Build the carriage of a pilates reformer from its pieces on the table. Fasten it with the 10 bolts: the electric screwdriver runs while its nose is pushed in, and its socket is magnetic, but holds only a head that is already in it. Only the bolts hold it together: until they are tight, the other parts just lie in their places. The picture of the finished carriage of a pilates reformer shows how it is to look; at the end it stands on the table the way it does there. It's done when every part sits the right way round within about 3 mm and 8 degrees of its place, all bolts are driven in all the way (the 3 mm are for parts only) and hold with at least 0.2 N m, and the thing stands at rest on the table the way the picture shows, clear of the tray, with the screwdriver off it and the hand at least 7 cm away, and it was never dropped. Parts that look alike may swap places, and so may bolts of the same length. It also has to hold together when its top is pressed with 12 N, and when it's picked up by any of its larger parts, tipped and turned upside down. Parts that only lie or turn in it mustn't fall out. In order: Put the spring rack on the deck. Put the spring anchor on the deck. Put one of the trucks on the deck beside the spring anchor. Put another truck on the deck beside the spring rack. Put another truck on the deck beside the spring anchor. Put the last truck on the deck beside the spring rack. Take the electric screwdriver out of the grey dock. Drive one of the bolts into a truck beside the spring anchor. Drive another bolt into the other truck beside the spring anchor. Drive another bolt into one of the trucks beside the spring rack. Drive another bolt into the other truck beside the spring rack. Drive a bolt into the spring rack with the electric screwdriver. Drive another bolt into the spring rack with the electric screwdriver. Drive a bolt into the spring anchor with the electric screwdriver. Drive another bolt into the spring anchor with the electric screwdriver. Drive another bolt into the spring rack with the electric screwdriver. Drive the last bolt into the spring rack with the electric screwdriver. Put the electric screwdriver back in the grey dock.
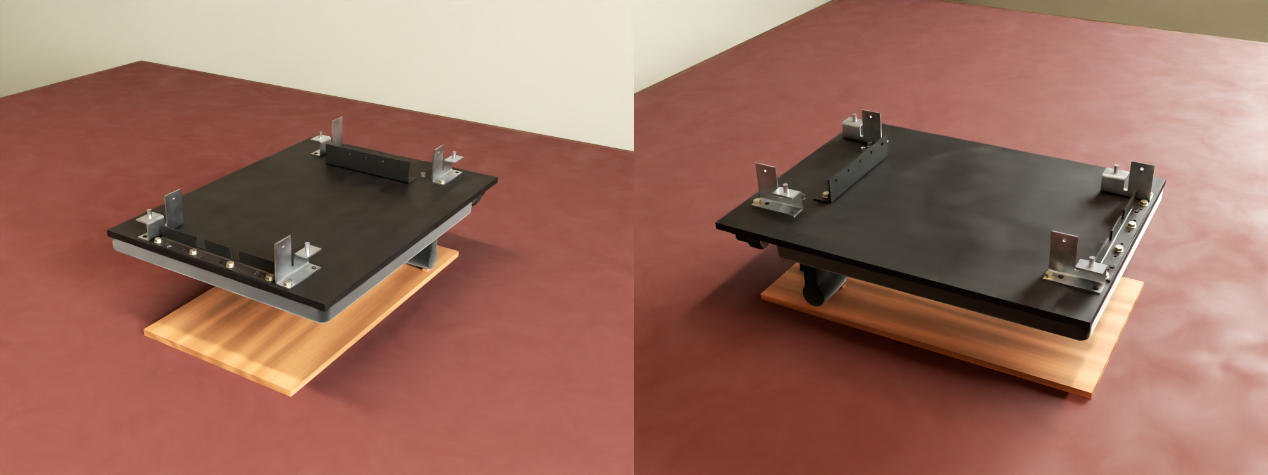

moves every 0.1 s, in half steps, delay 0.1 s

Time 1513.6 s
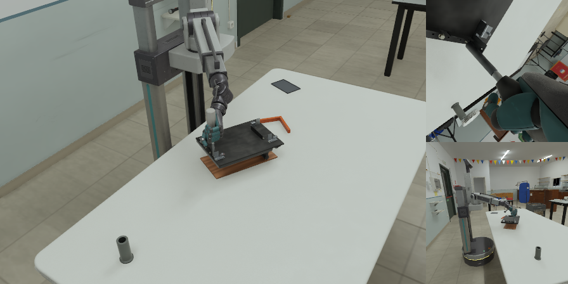C534 R474718578421519442560541431000t536565602i519532574m506529574r491526568l480527568e493689649

R503506501
R503508501
Rt498504497
Rr501502488
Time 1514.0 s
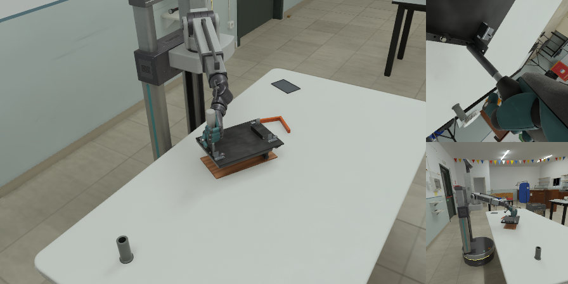C534 R474719578421520442561540432000t536565602i519532574m506529574r491526568l479527568e493689649

hold
R502504499t498504497
hold
R500506500
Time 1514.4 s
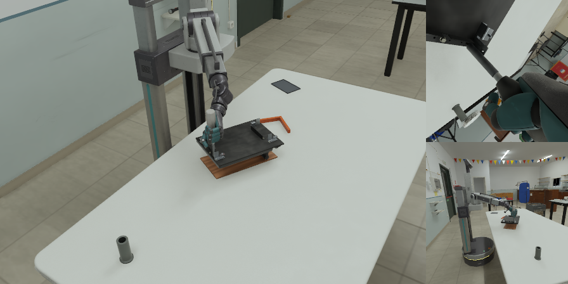C534 R474719578421520442561540432000t536566601i519532574m506529574r492526568l479527568e493689649

hold
Rl503501485
R503504501i501498494
Rt498503499
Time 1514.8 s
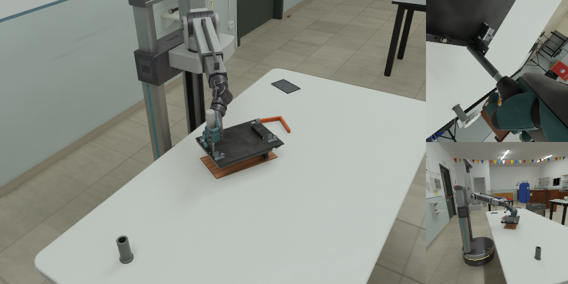C534 R473719578421520442561540432000t536566601i519532574m506529574r492526568l479527568e493690649

R503506501r500501488
hold
hold
hold
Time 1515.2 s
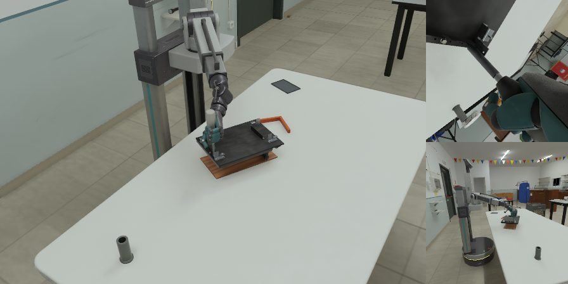C534 R474719578421521442561540432000t536565602i519531574m506529574r492526568l479527568e493690649

hold
hold
R502506499
hold
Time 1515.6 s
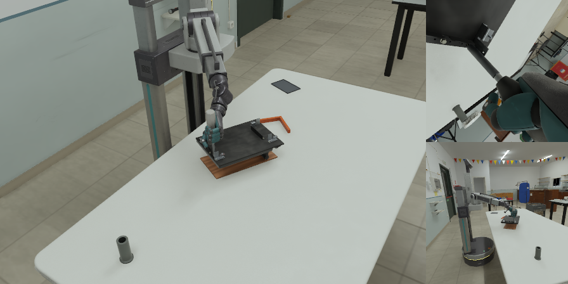C534 R474719578421521442561540432000t536565602i519531574m506529574r492526568l479527568e493690649

Ri500499494
hold
hold
hold
